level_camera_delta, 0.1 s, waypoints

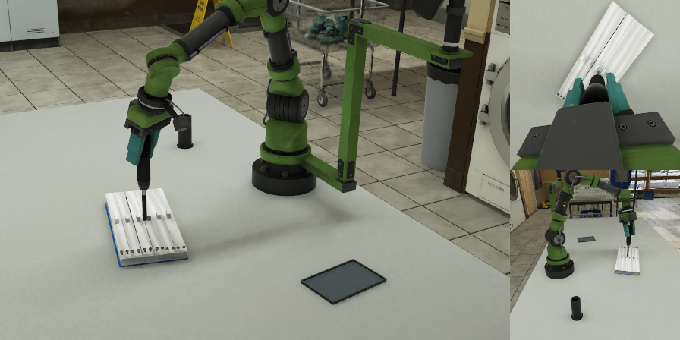R -228 591 1437, -26 95 15, 50 0 87, 36. Camera 1538, 1 40 92, 100 -3 0

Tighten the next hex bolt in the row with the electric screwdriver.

R509495473500500502464
